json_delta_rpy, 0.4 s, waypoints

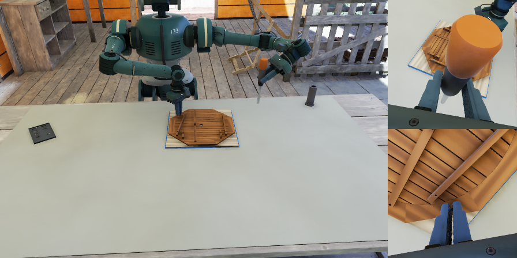R 325 67 44, 0 0 -100, 71 -71 0, 5. L 406 442 247, 13 -79 -60, -99 -17 1, 29. Base. Camera 1610 95 793, -83 3 -55, 5 100 -1

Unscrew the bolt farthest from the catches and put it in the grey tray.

{"right": {"position": {"x": 0.0, "y": 0.1, "z": -1.0}, "rotation": {"roll": 0.0, "pitch": 0.1, "yaw": 22.6}, "grip": 0.00}, "left": {"position": {"x": -0.2, "y": 0.1, "z": 0.8}, "rotation": {"roll": -0.1, "pitch": 0.0, "yaw": 0.0}, "grip": 0.00}, "base": {"forward": 0.1, "left": 0.0, "turn_left": 0.0}}
